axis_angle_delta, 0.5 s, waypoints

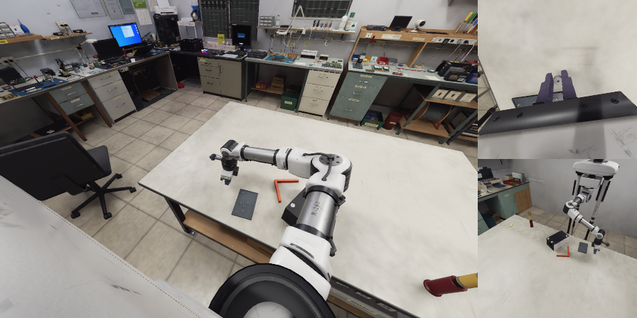R 676 302 58, 2 12 -99, 97 22 4, 17. Base. Head 25 45. Camera 244 35 716, 64 30 -71, 43 -90 0

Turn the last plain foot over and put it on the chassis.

position: -2.7 -13.3 6.8; rotation: 0.95 -0.05 -0.30 33.7; gripper: 1.0
head: -0.1 0.0
